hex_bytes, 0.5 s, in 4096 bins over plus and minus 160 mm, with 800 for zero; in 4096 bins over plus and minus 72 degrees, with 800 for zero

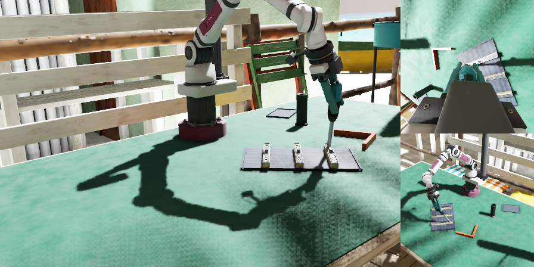R 348 235 1085, 36 91 20, -60 39 -70, 27. Camera 396, -1 26 96, 100 5 0

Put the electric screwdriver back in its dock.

800800800800800800FE8
